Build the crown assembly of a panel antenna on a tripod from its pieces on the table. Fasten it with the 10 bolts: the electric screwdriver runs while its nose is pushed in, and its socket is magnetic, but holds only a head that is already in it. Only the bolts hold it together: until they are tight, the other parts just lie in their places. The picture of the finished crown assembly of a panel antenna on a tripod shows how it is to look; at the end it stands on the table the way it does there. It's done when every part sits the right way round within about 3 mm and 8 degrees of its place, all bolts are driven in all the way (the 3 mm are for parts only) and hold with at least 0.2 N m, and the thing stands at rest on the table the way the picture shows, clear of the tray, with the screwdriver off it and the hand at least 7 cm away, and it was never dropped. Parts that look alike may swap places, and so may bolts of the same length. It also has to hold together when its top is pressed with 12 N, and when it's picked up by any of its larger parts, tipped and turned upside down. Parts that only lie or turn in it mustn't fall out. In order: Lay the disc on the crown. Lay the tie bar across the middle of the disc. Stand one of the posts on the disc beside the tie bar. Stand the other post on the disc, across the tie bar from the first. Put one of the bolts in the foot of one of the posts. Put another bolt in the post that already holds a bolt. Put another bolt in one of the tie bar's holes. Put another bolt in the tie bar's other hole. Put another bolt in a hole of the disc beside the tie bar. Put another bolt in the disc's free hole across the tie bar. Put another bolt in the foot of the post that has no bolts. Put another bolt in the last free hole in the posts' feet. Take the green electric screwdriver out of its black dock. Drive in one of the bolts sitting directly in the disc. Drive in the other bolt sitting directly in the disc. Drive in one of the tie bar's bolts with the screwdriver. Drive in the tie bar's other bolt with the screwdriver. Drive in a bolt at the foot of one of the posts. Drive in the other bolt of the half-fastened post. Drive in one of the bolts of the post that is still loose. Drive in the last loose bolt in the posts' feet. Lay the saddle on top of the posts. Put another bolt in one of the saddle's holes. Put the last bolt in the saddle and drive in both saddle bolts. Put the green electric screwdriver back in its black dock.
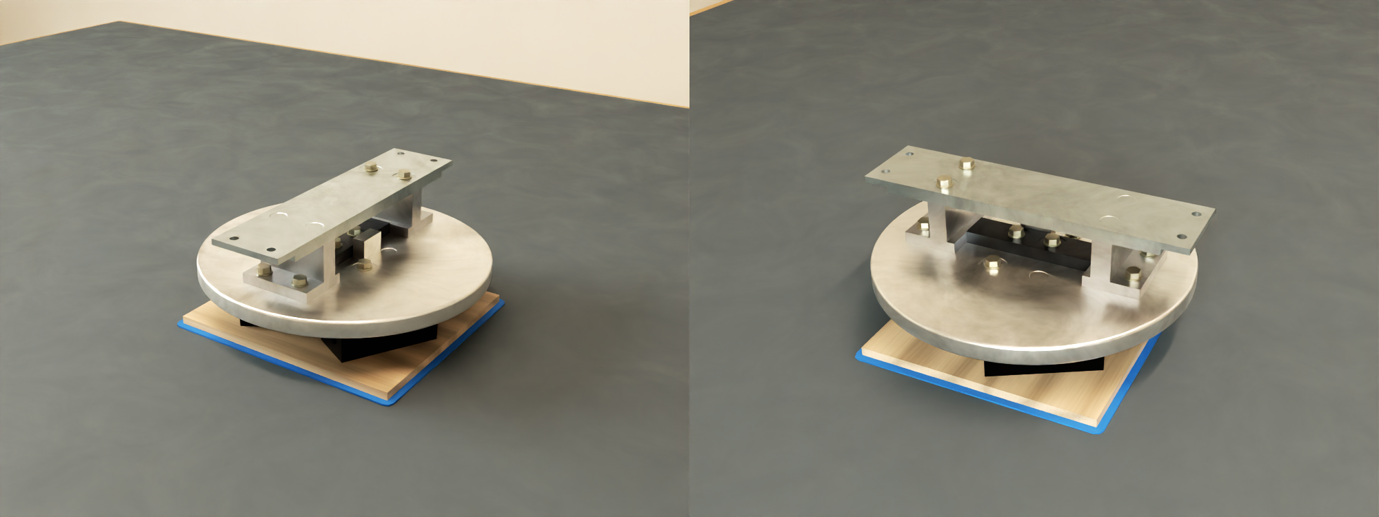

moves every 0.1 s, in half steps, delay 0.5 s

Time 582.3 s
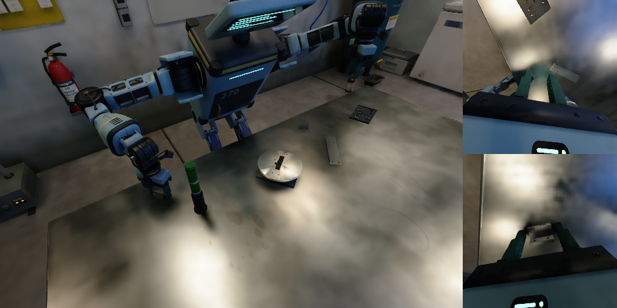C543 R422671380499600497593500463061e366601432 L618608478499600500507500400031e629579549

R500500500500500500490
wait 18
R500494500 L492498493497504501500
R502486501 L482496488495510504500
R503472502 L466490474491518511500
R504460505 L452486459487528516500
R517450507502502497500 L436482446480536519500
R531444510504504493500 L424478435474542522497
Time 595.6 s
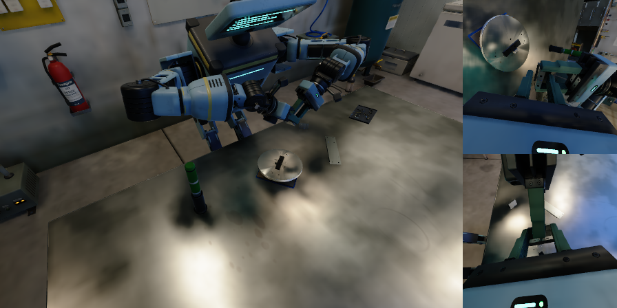C543 R546619420568565534560478423043e433576387 L544620419435561455442422477028e627591505

hold
hold
hold
hold
hold
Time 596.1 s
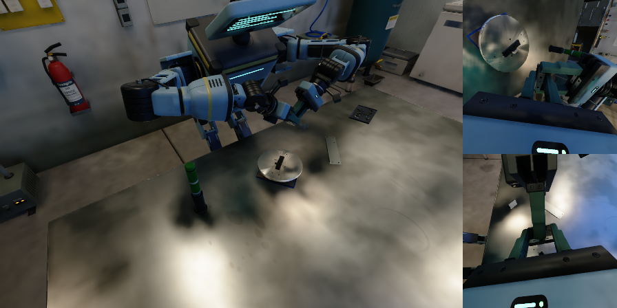C543 R546619420568565534560478423043e433576387 L544620419435561455442422477011e627591505

hold
hold
hold
R500500500500500500515
hold
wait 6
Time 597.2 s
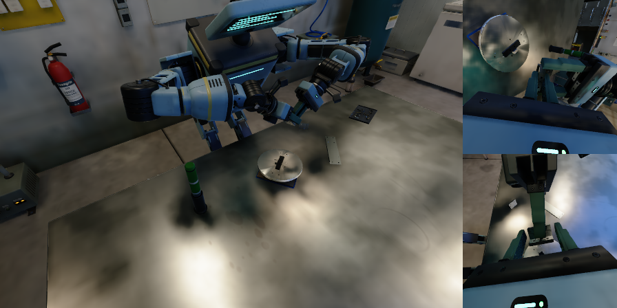C543 R546619420567565534560478423058e433576387 L544620419435561455442422477010e627591505

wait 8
R498498499 L502498501
R493494496 L505496503
R486488492 L505496503505498498500
R475480488 L501500494514494496500
R462472481498500503500 L496508482525490491500
R446468474497500510500e452484512 L489520471537484486500
R432466469495502513500 L481532460546478482500
R422468464492502518500 L473546451554474477500
R416472462489502524500e449480522 L468556446556470474500
R410472460489502528500 L467562448550466471500
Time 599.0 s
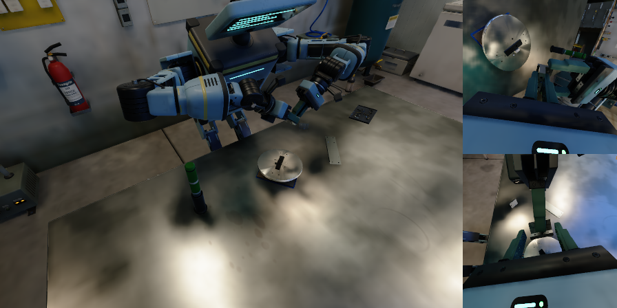C543 R543616419568565534560478423058e429577388 L545619418437564456442424472010e627589504

R409476459489502528500 L469566453544466470500
R406482459488502530500e463510514 L475568459539470471500
R402488457486502529500 L480566466531476476500
R400494454485502531500 L486560476521482482500
R400496454485502531500e469516510 L490550485514488487500
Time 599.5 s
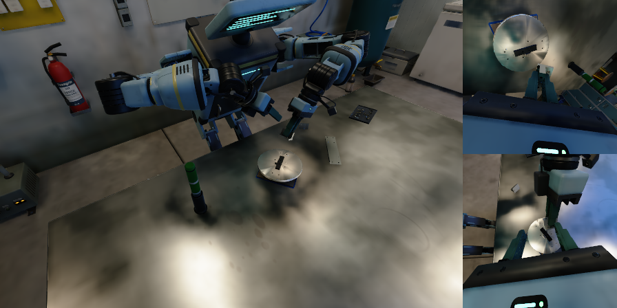C543 R524608410558576529561482423058e415572392 L539630407458588480441456432010e610578479

R400500454487504532500 L495542493507494492500
R401508452487504532500 L497532496
R400512454485502531500 L501520498500498500500
R403516456486502529500 L500512500
R415516460488504525500
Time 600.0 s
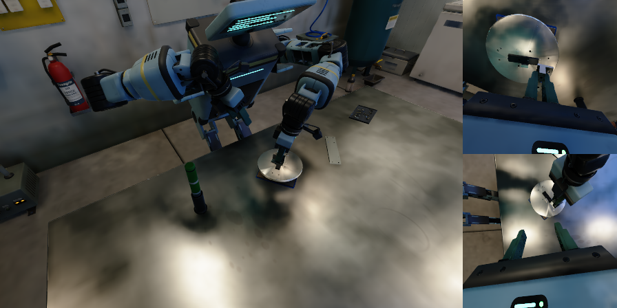C543 R498603398536592518564490424058e403573397 L533647397482598505456496410010e584581459

R433516468489502519500
R456510480492502514500
R475506488495502509500
R490504494
hold
